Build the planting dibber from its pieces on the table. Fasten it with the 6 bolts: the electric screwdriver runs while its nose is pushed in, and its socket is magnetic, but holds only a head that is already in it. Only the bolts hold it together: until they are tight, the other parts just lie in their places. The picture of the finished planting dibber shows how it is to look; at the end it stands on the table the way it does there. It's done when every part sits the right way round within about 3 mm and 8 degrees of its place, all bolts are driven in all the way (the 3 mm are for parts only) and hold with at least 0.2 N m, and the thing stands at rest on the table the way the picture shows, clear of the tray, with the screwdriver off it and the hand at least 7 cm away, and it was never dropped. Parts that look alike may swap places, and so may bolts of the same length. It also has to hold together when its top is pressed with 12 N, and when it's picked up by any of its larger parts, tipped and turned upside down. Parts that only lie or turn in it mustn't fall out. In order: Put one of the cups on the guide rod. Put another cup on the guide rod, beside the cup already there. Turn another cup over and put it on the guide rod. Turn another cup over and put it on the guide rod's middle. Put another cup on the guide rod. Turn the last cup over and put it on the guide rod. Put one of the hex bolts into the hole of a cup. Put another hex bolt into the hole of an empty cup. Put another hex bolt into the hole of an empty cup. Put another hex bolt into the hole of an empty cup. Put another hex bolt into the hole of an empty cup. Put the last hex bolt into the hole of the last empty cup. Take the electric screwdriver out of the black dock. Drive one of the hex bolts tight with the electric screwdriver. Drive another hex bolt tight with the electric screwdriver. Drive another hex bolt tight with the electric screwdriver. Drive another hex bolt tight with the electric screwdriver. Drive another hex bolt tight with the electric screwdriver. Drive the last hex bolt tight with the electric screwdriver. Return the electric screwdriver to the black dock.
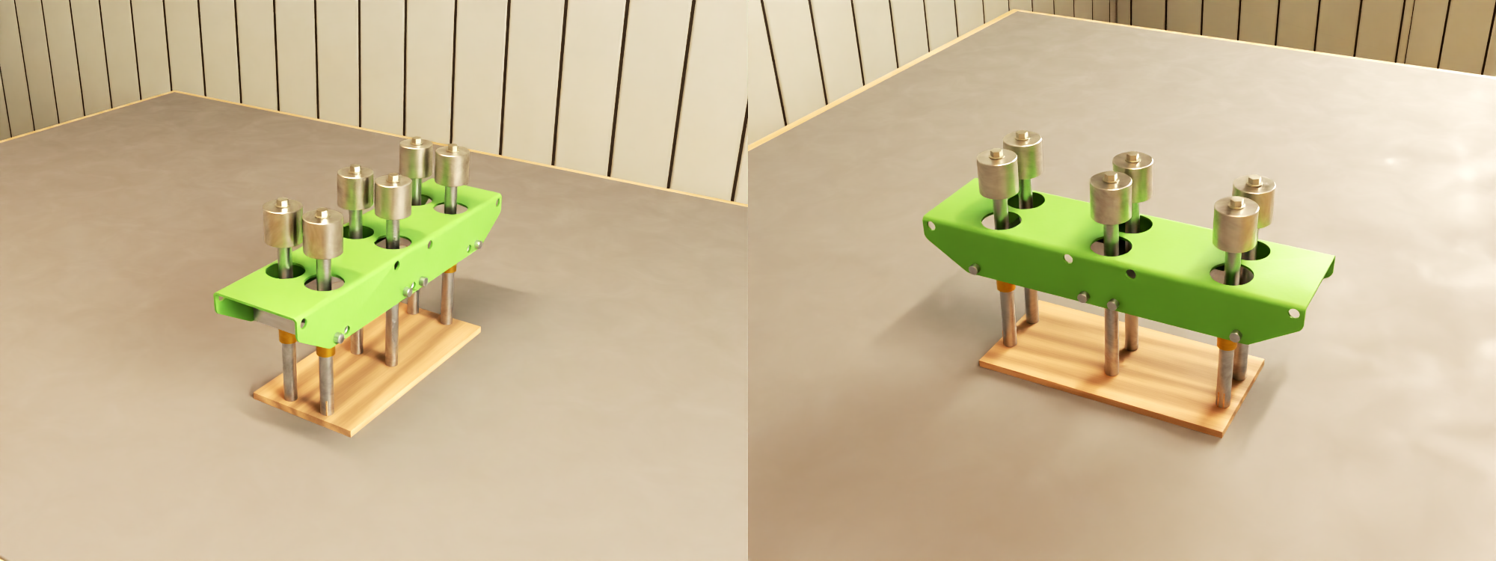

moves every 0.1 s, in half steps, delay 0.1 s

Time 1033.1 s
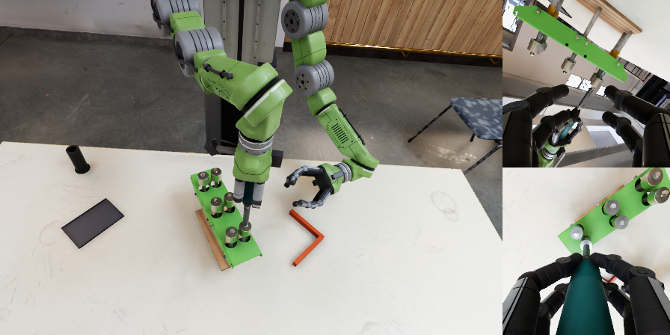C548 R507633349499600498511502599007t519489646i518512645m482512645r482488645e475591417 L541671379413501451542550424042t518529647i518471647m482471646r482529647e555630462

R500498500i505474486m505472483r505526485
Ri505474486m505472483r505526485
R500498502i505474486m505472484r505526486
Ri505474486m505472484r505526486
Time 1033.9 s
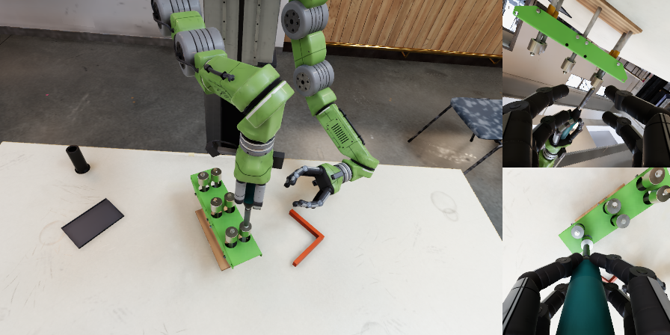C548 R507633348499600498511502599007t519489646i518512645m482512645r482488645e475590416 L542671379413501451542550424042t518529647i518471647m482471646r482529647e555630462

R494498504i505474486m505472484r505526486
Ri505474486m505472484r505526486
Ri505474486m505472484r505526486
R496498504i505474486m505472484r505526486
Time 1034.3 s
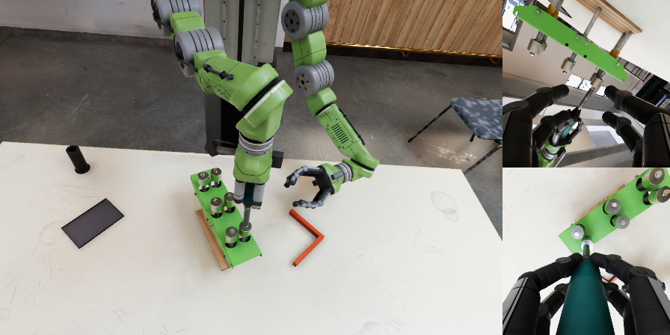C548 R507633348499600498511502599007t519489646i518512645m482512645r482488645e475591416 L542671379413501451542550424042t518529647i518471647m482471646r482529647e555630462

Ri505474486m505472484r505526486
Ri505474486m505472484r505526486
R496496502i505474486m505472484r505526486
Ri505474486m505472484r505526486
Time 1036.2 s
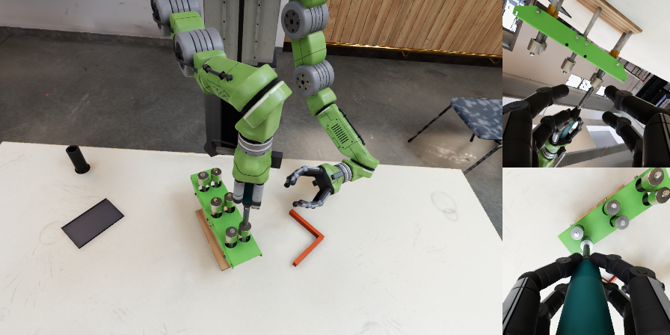C548 R507633349499600498511502599007t519489646i518512645m482512645r482488645e475591416 L542671379413501451542550424042t518529647i518471647m482471646r482529647e555630462

Ri505474486m505472484r505526486
Ri505474486m505472484r505526486
Ri505474486m505472484r505526486
Ri505474486m505472484r505526486
Ri505474486m505472484r505526486
Ri505474486m505472484r505526486
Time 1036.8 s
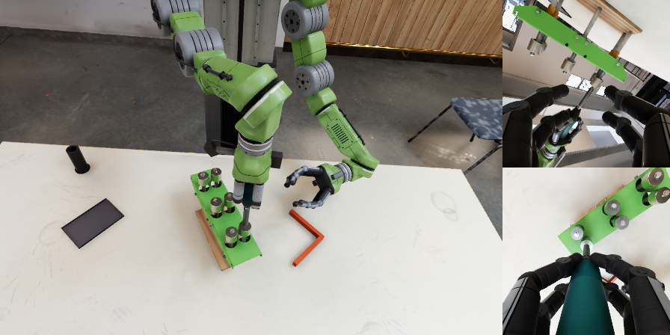C548 R507633349499600498511502599007t519489646i518512645m482512645r482488645e475591416 L542671379413501451542550424042t518529647i518471647m482471646r482529647e555630462

Ri505474486m505472484r505526486
Ri505474486m505472484r505526486
Ri505474486m505472484r505526486
Ri505474486m505472484r505526486
Ri505474486m505472484r505526486
Ri505474486m505472484r505526486
Ri505474486m505472484r505526486
Ri505474486m505472484r505526486
Ri505474486m505472484r505526486
Ri505474486m505472484r505526486
Ri505474486m505472484r505526486
Ri505474486m505472484r505526486
Ri505474486m505472484r505526486
Ri505474486m505472484r505526486
Ri505474486m505472484r505526486
Ri505474486m505472484r505526486
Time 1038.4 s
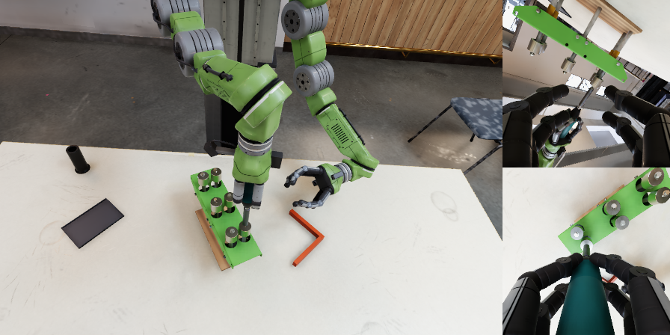C548 R507633349499600498511502599007t519489646i518512645m482512645r482488645e475591416 L542671379413501451542550424042t518529647i518471647m482471646r482529647e555630462

Ri505474486m505472484r505526486
Ri505474486m505472484r505526486
Ri505474486m505472484r505526486
Ri505474486m505472484r505526486
Ri505474486m505472484r505526486
Ri505474486m505472484r505526486
Ri505474486m505472484r505526486
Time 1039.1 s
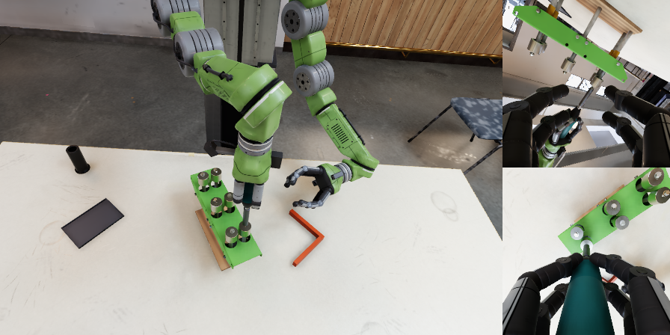C548 R507633349499600498511502599007t519489646i518512645m482512645r482488645e475591416 L542671379413501451542550424042t518529647i518471647m482471646r482529647e555630462

Ri505474486m505472484r505526486
Ri505474486m505472484r505526486
R498496502i505474486m505472484r505526486
R500498500i505474486m505472484r505526486
Ri505474486m505472484r505526486
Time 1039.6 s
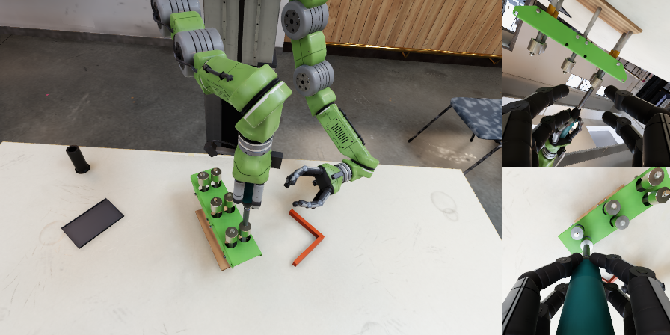C548 R507633348499600498511502599007t519489646i518512645m482512645r482488645e475591416 L542671379413501451542550424042t518529647i518471647m482471646r482529647e555630462

R500498502i505474486m505472484r505526486
Ri505474486m505472484r505526486
R498496504i505474486m505472484r505526486
R497496506i505474486m505472484r505526486
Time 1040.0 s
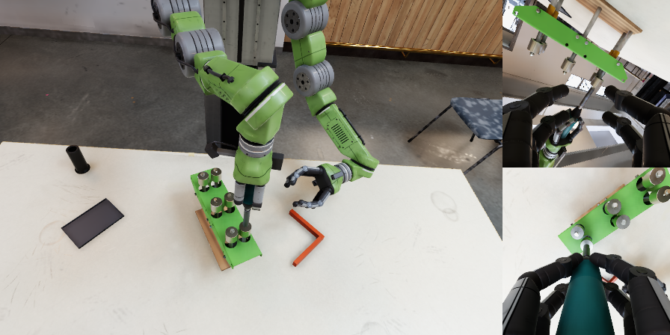C548 R507634348499600499511502599007t519489646i518512645m482512645r482488645e475591416 L542671379413501451542550424042t518529647i518471647m482471646r482529647e555630462

Ri505474486m505472484r505526486
R496496504i505474486m505472484r505526486
R496498502i505474486m505472484r505526486
R496498500i505474486m505472484r505526486
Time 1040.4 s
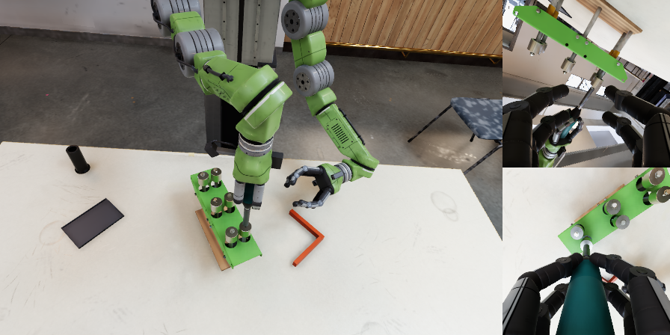C548 R507634349499600498511502599007t519489646i518512645m482512645r482488645e475591417 L542671379413501451542550424042t518529647i518471647m482471646r482529647e555630462

R498498500i505474486m505472484r505526486
Ri505474486m505472484r505526486
R498496504i505474486m505472484r505526486
R498496504i505474486m505472484r505526486
R498498504i505474486m505472484r505526486
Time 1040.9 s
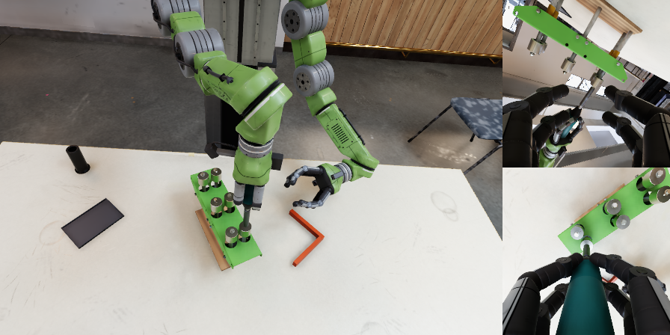C548 R507634348499600499511501599007t519489646i518512645m482512645r482488645e475591416 L542671379413501451542550424042t518529647i518471647m482471646r482529647e555630462

R498500504i505474486m505472484r505526486
Ri505474486m505472484r505526486
Ri505474486m505472484r505526486
Ri505474486m505472484r505526486
